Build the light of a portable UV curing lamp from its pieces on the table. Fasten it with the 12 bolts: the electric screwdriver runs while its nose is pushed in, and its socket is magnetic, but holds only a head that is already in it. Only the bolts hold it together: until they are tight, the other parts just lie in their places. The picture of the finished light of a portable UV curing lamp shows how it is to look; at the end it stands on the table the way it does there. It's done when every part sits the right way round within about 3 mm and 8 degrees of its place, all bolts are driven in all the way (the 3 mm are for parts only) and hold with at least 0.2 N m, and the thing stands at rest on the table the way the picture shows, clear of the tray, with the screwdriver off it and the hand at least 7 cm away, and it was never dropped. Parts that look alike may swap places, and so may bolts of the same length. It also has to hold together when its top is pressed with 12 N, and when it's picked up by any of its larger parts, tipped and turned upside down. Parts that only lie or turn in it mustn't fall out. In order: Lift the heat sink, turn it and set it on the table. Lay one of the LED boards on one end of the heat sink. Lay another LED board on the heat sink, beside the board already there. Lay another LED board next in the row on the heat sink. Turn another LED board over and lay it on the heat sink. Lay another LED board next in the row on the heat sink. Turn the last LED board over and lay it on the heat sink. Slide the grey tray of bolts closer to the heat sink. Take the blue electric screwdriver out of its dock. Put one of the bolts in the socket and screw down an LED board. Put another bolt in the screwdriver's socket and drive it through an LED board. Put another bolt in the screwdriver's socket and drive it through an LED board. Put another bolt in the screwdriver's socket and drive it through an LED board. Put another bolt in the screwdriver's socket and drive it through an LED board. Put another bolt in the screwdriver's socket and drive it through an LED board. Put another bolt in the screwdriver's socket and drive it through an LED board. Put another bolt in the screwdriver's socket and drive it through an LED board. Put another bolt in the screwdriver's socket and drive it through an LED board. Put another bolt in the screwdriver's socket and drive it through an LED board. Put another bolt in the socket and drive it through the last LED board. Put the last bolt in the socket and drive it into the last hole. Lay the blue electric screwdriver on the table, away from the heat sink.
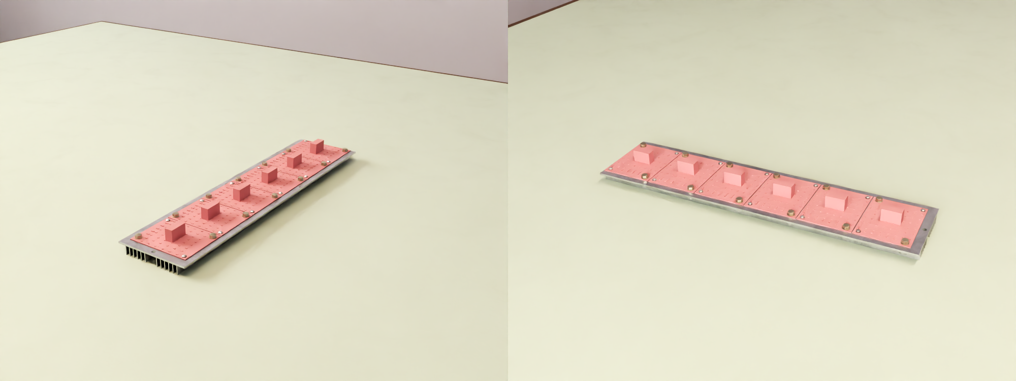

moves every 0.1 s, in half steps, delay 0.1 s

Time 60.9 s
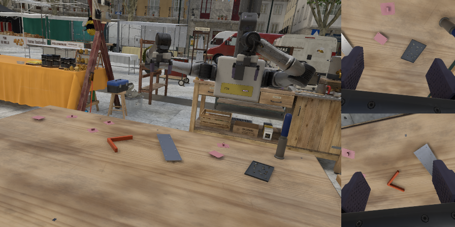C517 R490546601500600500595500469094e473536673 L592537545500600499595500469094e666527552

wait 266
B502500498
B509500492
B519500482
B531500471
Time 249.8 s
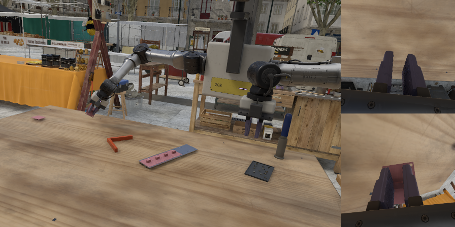C517 R396609585447585502421451464017e458523639 L566565421500600499590500457018e647515434

R592500433550434490500e480512474
R592500435550434490500
R592498440551434488500
R590496443550434486500
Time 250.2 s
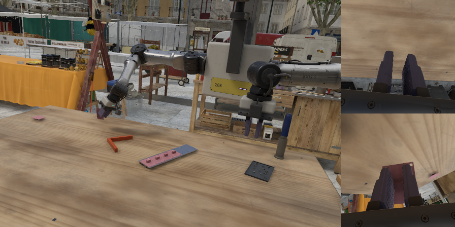C517 R415608571449585508448477418017e455524634 L566565421500600499590500457018e647516434

R591496442549434485500e472532454
R594498441549434485500
R595498439549434483500
R594498436549434483500
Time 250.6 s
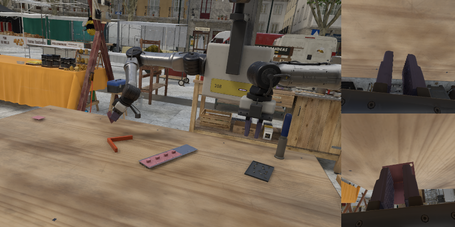C517 R435607559451586515492512401017e449530624 L566565421500600499590500457018e647516434

R592498435548434482500e468554411
R593498438547434479500
R594498441548436478500
R593496438546434477500
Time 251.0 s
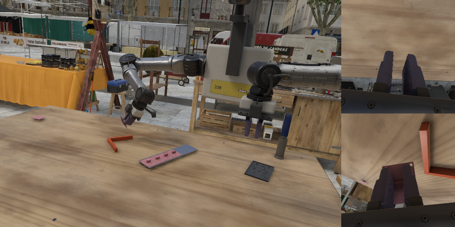C517 R455607546453586521540542419017e443540606 L566565421500600499590500457018e647517434

R595502439546434477500
R597506444544436476500e501532365
R601506453543436473500e507504353
R603504459544436471500e514476343
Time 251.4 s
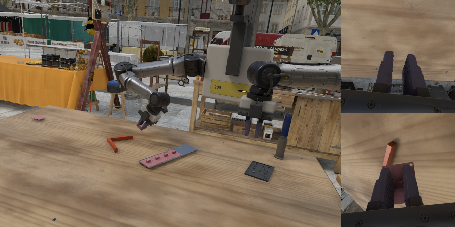C517 R475607534455585528577553464017e441549580 L566565421500600499590500457018e647517434

R604504462544436471500e529462332
R604504462543438470500e545448327
R603506463542438468500e559458344
R600506464542438468500
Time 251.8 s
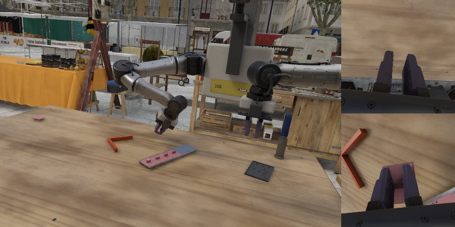C517 R496608526457584534590538520017e447542545 L565565421500600499590500457018e647517434

R601512462541440465500
R598524463538442466500
R568534473525462477500
R532544487510484489500
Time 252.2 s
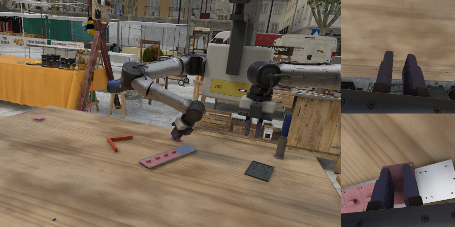C517 R517610519460582541576505564017e462544522 L566565421500600499590500457018e647516434

R505540498
R498528504
R499514502
R500506500
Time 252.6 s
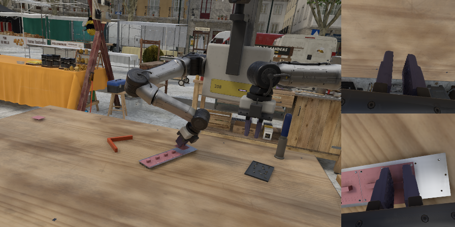C517 R521618518461582542572499570017e466549519 L565565421499600499590500457018e647516434

hold
R498500499
hold
hold
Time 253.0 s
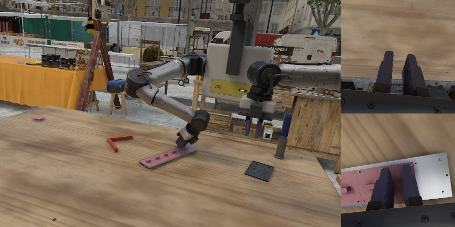C517 R521619518461582542572499570017e466550519 L566565421499600499590500457018e647516434

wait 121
R500498500
R500486500
R500472500
R500454500
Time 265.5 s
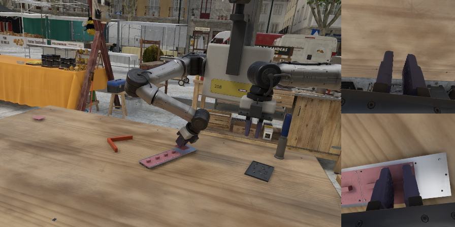C517 R521617518461582542572499570017e466549519 L566565421500600499590500457018e647516434

R499442502e497446489
R499446502e502432483
R500460500
R501476498
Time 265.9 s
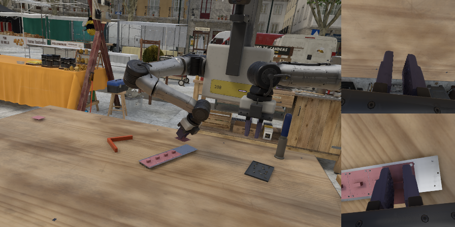C517 R521606518461582541572499570017e465539517 L566565421499600499590500457018e647517434

hold
hold
hold
hold
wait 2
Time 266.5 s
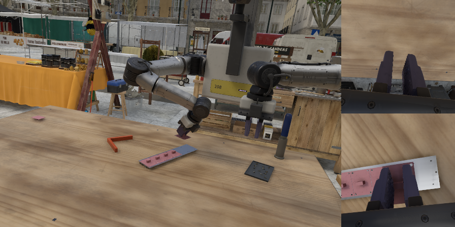C517 R521604518461582542572499570017e465536517 L566565421499600499590500457018e647517434

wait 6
B498500498
B492499488
B482497471
B471495453
B462492440
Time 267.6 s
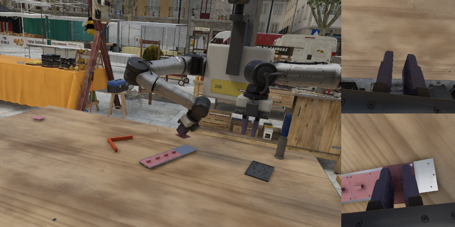C517 R521604522462582543574499567017e465537524 L562564424499600498589500454018e643517435

B458489433
B459488433
R500500500 B463487439
B471488451
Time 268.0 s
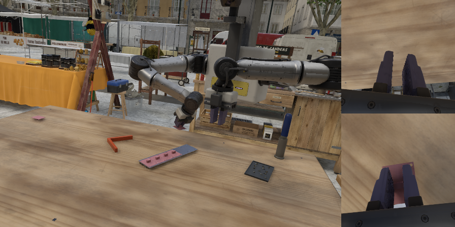C517 R519604553471582549585499552017e464537564 L541565449499600499579500438018e624517444

B481491467
B492496485
hold
hold
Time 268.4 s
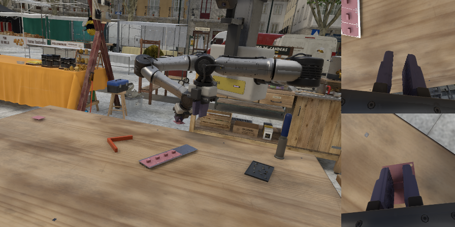C517 R520604572476582552590499543017e466537588 L531565465499600499572500430018e612517451

hold
hold
hold
hold
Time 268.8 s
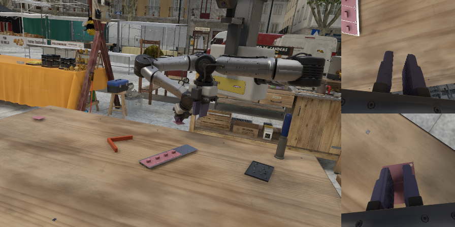C517 R520604570476582552590499543017e466537587 L531565464499600499572500431018e612517450

hold
hold
hold
hold
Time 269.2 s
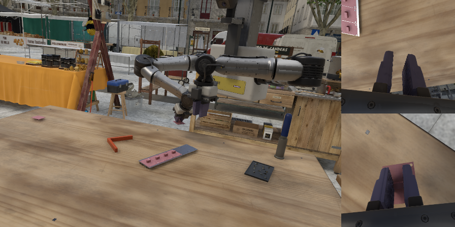C517 R520604570476582552590499543017e466537587 L531565464499600499572500431018e612517451

hold
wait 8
R501500494495508502500
R501502485488518505500
R501506471477536509500
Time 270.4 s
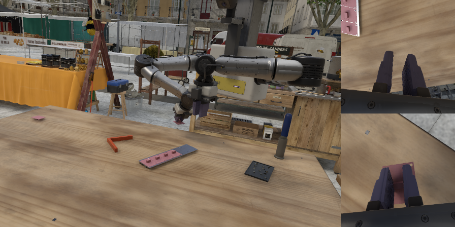C517 R520604569477583551591500542017e466537587 L531565464499600499572500431018e612517451

R503508459468554513500
R506508449463568515500
R506508445460576511500
R505506442462580507500
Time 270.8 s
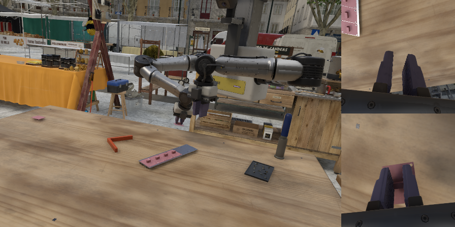C517 R521606561486590540599513506017e465538590 L531565464499600499572500431018e612517451

R504506441464584504500
R505508439469586499500
R506506437471586496500e497520519
R506506437475586492500
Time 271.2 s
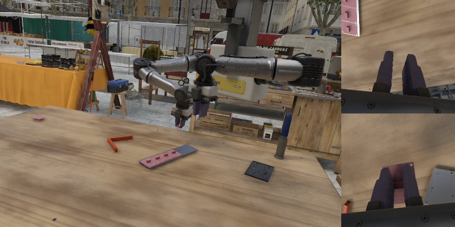C517 R522607549501598520584510446017e464542595 L531565464499600499572500431018e612517451

R506504437477586488500
R505504439481586481500
R505504442483586477500
R505506442487584473500
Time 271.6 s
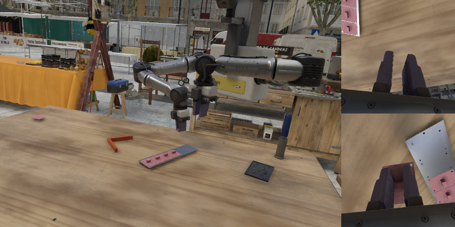C517 R523608536516599499536493407017e463548598 L531565464499600499572500431018e612517451

R508506441489584469500
R507504438491582466500e509542514
R507504438494582461500
R506508445495576457500
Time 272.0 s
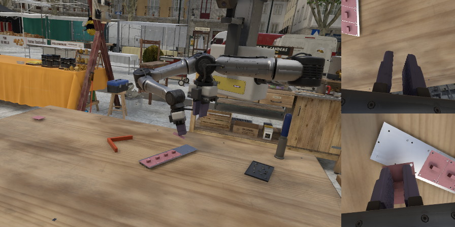C517 R524609524530593477474485405017e465557602 L531565464499600499572500431018e612517451

R505514451499570454500
R502526465500550466500
R501542480
R502542492
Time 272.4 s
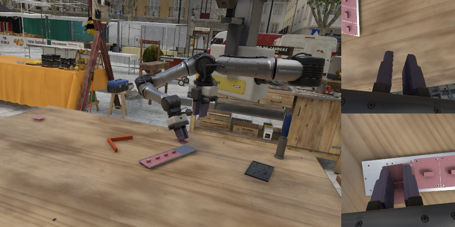C517 R524612514540582460430499428017e468567604 L531565464499600499572500431018e612517451

R501532498500500500500
R500516500
hold
hold
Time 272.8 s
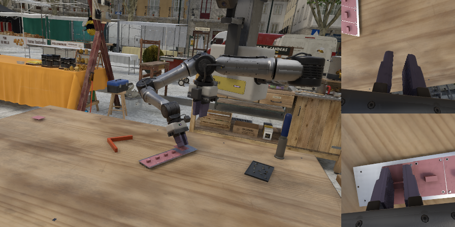C517 R525619512540582458429500430017e470571604 L531565464499600499572500431018e612517451

hold
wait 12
R500504500
R501510498
R503514499
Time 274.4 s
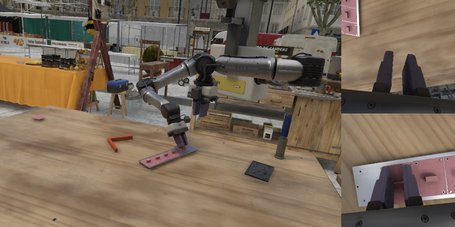C517 R525619512540582459429500430017e470571604 L531565464499600499572500431018e612517451

R503514499
R502510501
R500508500
R500506500
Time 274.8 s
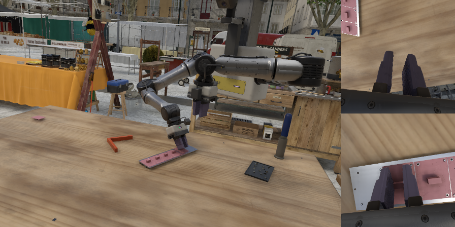C517 R525622512540582459429500430017e471572604 L531565464499600499572500431018e612517451

R500506500
R501504498
R500502500503502499500
hold
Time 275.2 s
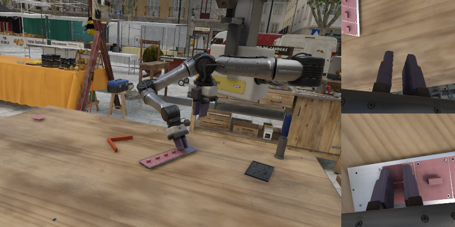C517 R525623512540582459429500430017e471573604 L531565464499600499572500431018e612517451

R500502500500500500500
R500502500
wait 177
R500502500500500500514
R500502500500500500511
hold
hold
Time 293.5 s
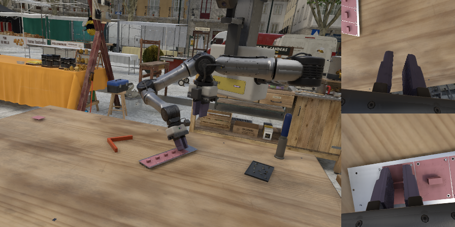C517 R525623512540582459428500430017e471573604 L531565464499600499572500431018e612517451

hold
hold
R501498498
R501488498
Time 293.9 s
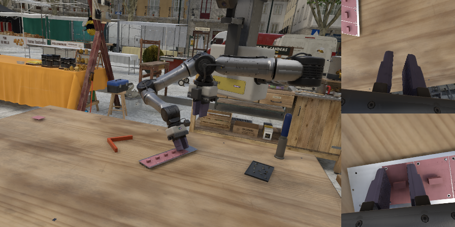C517 R525623512540582459428500430028e471573604 L531565464499600499572500431018e612517451

R500472500e490480497
R499454502
R498440504
R499444502
